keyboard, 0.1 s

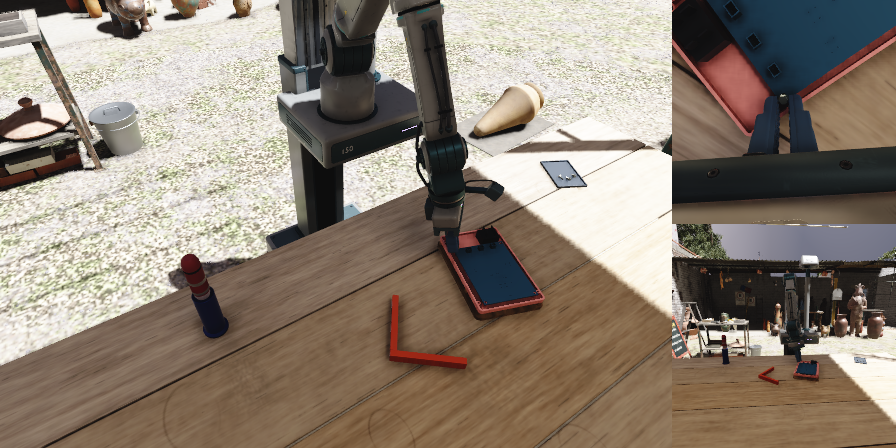R 235 638 598, 24 97 -9, -32 -1 -95, 8. Base. Camera 688, -1 69 72, 100 2 0

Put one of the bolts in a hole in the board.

> f2 x8
